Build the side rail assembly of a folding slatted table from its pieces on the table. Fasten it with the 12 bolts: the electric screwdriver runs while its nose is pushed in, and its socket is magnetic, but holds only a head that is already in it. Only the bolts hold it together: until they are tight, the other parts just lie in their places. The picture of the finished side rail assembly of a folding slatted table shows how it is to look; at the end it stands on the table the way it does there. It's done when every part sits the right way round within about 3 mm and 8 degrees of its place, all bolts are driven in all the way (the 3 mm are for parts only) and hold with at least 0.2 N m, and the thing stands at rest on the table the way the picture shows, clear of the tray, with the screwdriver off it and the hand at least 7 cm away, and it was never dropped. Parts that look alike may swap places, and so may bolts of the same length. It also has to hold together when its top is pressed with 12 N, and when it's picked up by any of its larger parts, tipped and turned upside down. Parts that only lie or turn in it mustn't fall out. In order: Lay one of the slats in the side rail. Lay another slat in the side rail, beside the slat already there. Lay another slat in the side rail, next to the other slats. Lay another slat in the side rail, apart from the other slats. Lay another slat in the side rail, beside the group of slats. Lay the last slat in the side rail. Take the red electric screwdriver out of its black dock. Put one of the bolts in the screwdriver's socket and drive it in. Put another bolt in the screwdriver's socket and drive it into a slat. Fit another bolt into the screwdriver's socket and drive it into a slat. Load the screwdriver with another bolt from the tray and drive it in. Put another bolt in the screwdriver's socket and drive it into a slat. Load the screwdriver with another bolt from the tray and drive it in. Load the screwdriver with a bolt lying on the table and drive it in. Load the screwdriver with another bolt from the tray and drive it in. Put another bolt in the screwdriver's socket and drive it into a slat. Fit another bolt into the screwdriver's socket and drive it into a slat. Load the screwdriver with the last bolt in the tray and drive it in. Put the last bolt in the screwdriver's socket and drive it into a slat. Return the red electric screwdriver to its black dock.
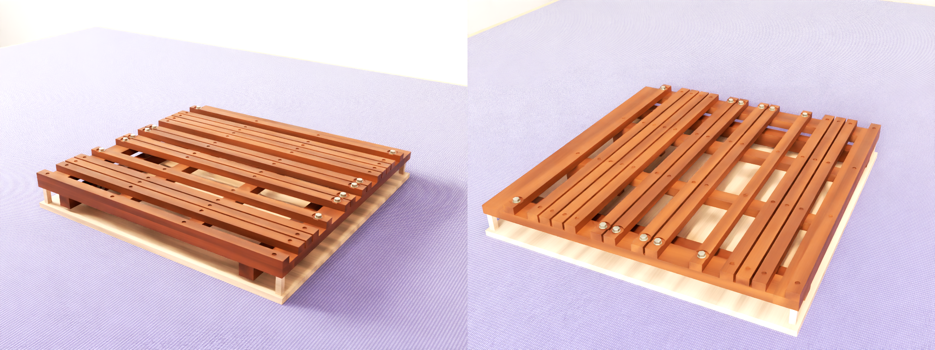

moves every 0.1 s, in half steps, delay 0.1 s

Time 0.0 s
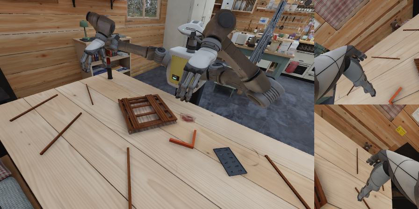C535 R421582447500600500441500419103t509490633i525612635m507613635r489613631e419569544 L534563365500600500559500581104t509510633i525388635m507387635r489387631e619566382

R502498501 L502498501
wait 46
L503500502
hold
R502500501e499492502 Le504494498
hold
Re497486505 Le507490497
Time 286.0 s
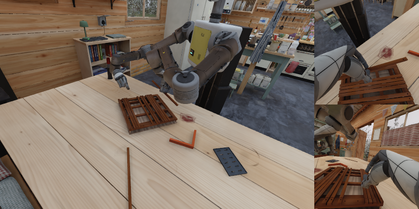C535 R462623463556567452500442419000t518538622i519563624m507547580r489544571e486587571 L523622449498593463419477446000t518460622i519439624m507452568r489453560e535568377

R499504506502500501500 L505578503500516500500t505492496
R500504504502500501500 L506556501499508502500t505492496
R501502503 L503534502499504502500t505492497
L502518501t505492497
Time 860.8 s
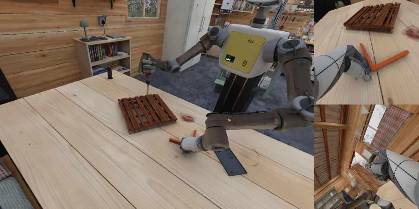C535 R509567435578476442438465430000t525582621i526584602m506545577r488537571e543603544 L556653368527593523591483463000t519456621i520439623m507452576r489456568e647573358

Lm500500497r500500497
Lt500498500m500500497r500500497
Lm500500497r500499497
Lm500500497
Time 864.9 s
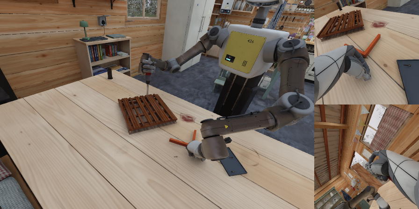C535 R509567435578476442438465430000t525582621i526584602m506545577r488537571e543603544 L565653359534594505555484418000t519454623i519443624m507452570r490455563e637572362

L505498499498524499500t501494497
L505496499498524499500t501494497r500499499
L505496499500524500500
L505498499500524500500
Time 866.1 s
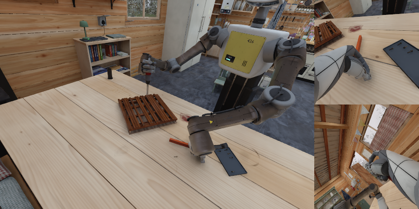C535 R509567435578476442438465430000t525582621i526584602m506545577r488537571e543603544 L567653356532594486505484401000t519454622i519443624m507452569r489454561e623570370

L506496501500520500500
L506496501500520500500
L506496501500526500500
L506498501500530500500
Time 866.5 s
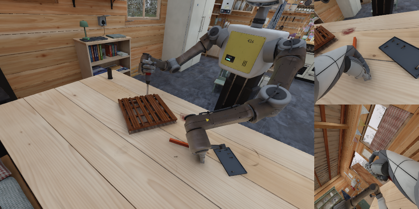C535 R509567435578476442438465430000t525582621i526584602m506545577r488537571e543603544 L568653356529594481489484402000t519454622i519443624m507452569r489454561e621570372

L508498502498532499500
L509498501498530499500
L506496501500524500500
L504496500500518500500
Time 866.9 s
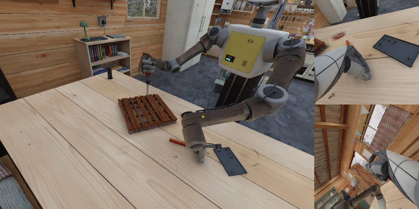C535 R509567435578476442438465430000t525582621i526584602m506545577r488537571e544603544 L568653356525594475468484407000t519454622i519443624m507452569r489454561e620570373

L503498502500512500500
L505498503
Lt500496499i501504498m499500501r500500501
Lt499502499i500499499m499502504r500502505
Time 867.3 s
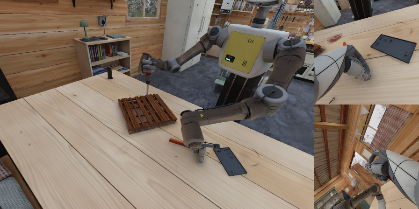C535 R508567435578476442438465430000t525582621i526584602m506545577r488537571e543603544 L568653356524594474463484408000t519454622i519443624m507452569r489454561e620570373

Lt499507500i500495500m499501509r500502508
Lt499507500i499495500m500501505r500502508
Lm500500503r500501505
Li499498500m500500502
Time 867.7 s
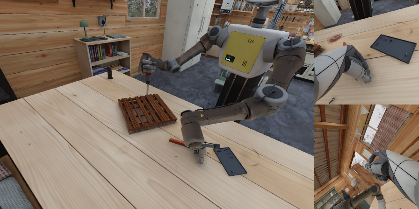C535 R509567435578476442438465430000t525582621i526584602m506545577r488537571e543603544 L568653356524594474463484408000t518461622i519438623m507453576r489457570e620570373

Li500498500r500500501
Lm500500502
Lm500500503
Li499499501
L503492502
L503486502i499499501
L499480502
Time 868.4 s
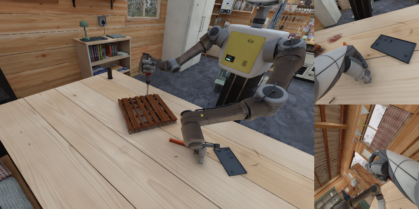C535 R509567435578476442438465430000t525582621i526584602m506545577r488537571e543603544 L568652356524594474463484408001t518462622i518436624m507454580r489457571e621570372

L495478504t500499500i500501500
L489478507t500498500i500503499m500499500
L486480508t500495498i501506497m500499498r500499498
L490486508t500499500i500502500m500499500r500499500
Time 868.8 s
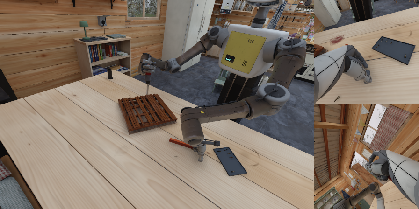C535 R509567435578476442438465430000t525582621i526584602m506545577r488537571e544603544 L566648356524594474463484408000t518460622i519437624m507453580r489457571e619568373

Lt500501500m500500501r500500501
Rm500501496
hold
hold
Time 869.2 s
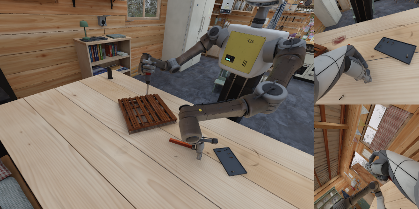C535 R509567435578476442438465430000t525582621i526584602m506545577r488537571e543603544 L565647357524594474463484408000t518460622i519438624m507453580r489456572e618568373

hold
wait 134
L505486503
L508468502500498500500e504480489
L524462510500490500500
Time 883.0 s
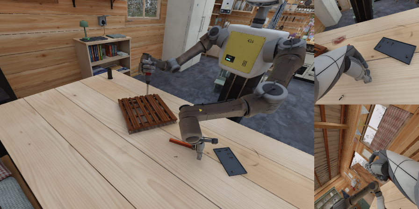C535 R508567435578476442438465430000t525582621i526584602m506545577r488537571e544603544 L565645357524594474463484408000t518460622i519438624m507453580r489456572e620566371

L554470523500478500500
L579486531502468501500t500499500i500501499
L594496538503462502500
L590510537504464500500i500501500e601508456
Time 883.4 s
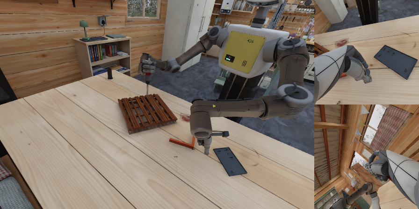C535 R509567435578476442438465430000t525582621i526584602m506544577r488537571e544603544 L577641362527594478480483404000t518460622i519438624m507453580r489456572e641565358

L573524530503468499500
L546530521503478499500
L523526512503488499500
L509518505
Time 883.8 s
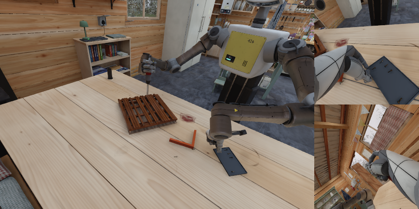C535 R509567435578476442438465430000t525582621i526584602m506544577r488537571e543603544 L590645368531594484498484401000t518459622i519438624m507453580r489456572e653567354

L502514501
L502508501
L502506501
hold
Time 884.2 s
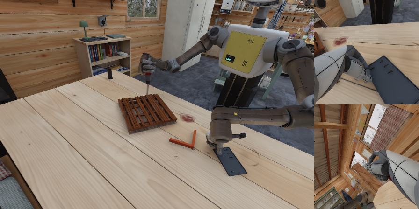C535 R509567435578476442438465430000t525582621i526584602m506544577r488537571e543603544 L590648368531594485499485401000t518459622i519438624m507453580r489456572e653569355

L502502501
hold
hold
hold
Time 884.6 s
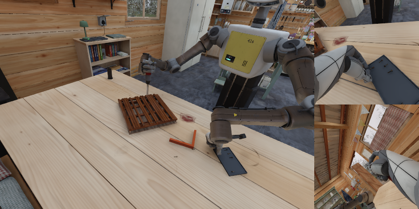C535 R509567435578476442438465430000t525582621i526584602m506544577r488537571e543603544 L590649368531594485499485401000t518459622i519438624m507453580r489456572e653569355

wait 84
L503498502
L511502502
L515506502
L517506503
L514506504
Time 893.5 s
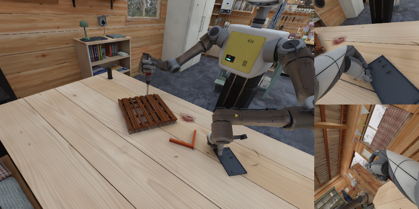C535 R509567435578476442438465430000t525582621i526584602m506544577r488537571e543603544 L592650368531594485499485401000t518459622i519438624m507453580r489456572e654569354

L509508501
L503508499
L502506501
L502506501
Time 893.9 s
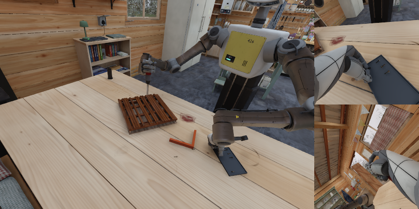C535 R509567435578476442438465430000t525582621i526584602m506544577r488537571e543603544 L593652368531594485499485401000t518459622i519440623m507453580r489456572e655570355

L502506501
L503506499
L502506497500498500500i499497502
L504506493i499496502
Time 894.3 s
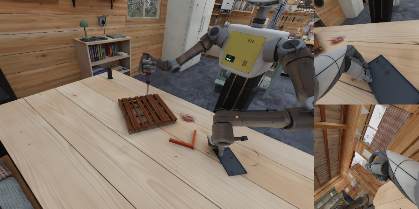C535 R509567435578476442438465430000t525582621i526584602m506544577r488537571e543603544 L593652368531594486500485401000t518459622i520441622m507453580r489456572e655570355

L503506490
L503506490
L502504492i499496503
L503506490
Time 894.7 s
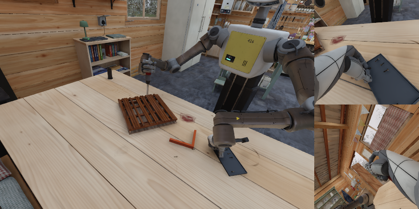C535 R509567435578476442438464430000t525582621i526584602m506544577r488537571e543603544 L593652366531594486500486401000t518459622i519439623m507453580r489456572e655570355

L503506490
L503506490
Li499498502
Lt500498501i500501501
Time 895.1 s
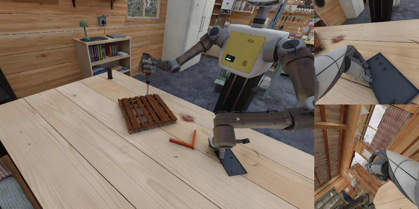C535 R509567435578476442438465430000t525582621i526584602m506544577r488537571e543603544 L593652365531594486500486401000t518459622i519439624m507453580r489456572e655570355

Lt500496501i500504501
Lt501495500
Lt500499500i500499501
Lt500495499i500502499m500500499r500500499
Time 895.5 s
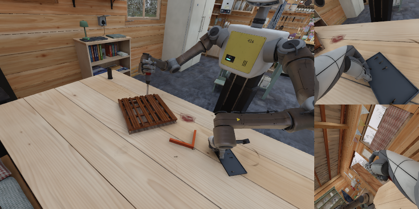C535 R509567435578476442438465430000t525582621i526584602m506544577r488537571e543603544 L593652365531594486500485401000t518457623i520443623m507453580r489456572e655570355

Lt501493498i501504498m500500496r500500497
Lt501493498
Lt501495498m500500496r500500497
Lt500495498m500500497r500500497
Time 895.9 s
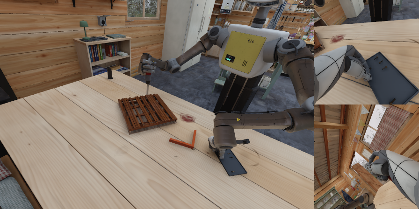C535 R509567435578476442438465430000t525582621i526584602m506544577r488537571e543603544 L593652364531594486500485401000t519455622i520443623m507453577r489456569e655570355

Lm500500497r500500497
L503502502m500500497r500500497
L503500502m500500497r500499497
L503496502
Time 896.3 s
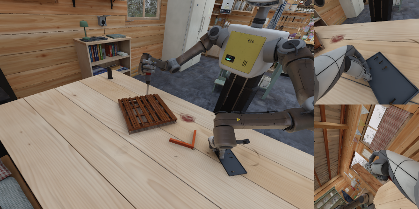C535 R509567435578476442438465430000t525582621i526584602m506544577r488537571e543603544 L593652364531594486500485401000t519455622i520443623m507453572r489456564e655570355

L503492502m500499498r500499498
L502486501r500499499
L502480501i500504498r500499498
L502478501m500500499
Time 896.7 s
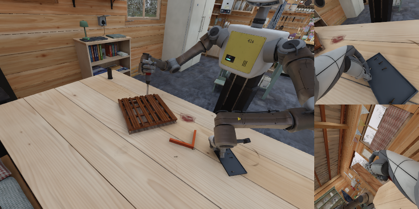C535 R509567435578476442438465430000t525582621i526584602m506544577r488537571e543603544 L594650365531594486500485401000t519455622i520443623m507452570r489455562e656569354

L502480501
L502484501m500500499
hold
hold
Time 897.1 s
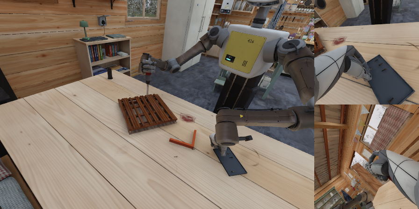C535 R509567435578476442438465430000t525582621i526584602m506544577r488537571e543603544 L594647364531594486500485401000t519455622i520443623m507452569r489454561e656567353

hold
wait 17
Lt500495498i501505498
Lt500495498
Lt500495498
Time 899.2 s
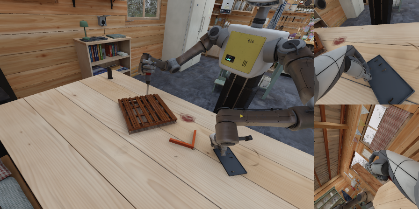C535 R509567435578476442438465430000t525582621i526584602m506544577r488537571e543603544 L594647364531594486500485401000t519455622i520443623m507452569r489454561e656567353

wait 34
Li501505497
hold
R504498498 L496490500500496500500
R503500490 L487476495501490498500
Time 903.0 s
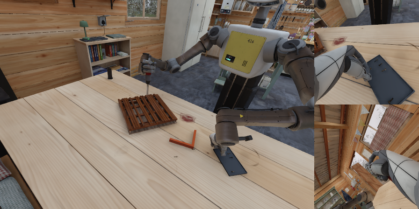C535 R509567435578476442438465430000t525582621i526584602m506544577r488537571e544603544 L594647364532594486501485401000t519455622i520444623m507452569r489454561e656567353

R504500481501500498500 L482466491500480496500
R503502476500500496500 L485466491500468496500
R504504470500500493500 L486468492500462496500e499482495
R503504467501502491500 L491470492501462494500
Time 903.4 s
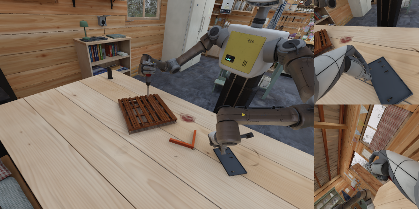C535 R509568430578474443437466430000t525582621i526584602m506544577r488537570e544604539 L590641363536593492518485403000t519455622i520444623m507452569r489454561e656564352

R503502464500502488500 L492470493501462494500
R501504463500502484500 L494472494503462495500
R501506463501502482500 L494472494503462495500
R501506463501502482500 L494472494503462495500
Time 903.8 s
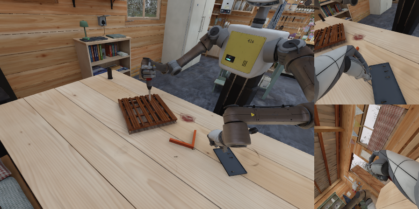C535 R508569422574466442433473431000t525582621i526584602m506544577r488537570e545605533 L588635361541591505543485411000t519455622i520444623m507452569r489454561e659561351

R501504463500502481500 L493472496503462495500
R501504463500502481500 L493472496505462496500
R501502463501502482500 L494472494505462496500
R499504462501502482500 L496472495505462496500e520484493
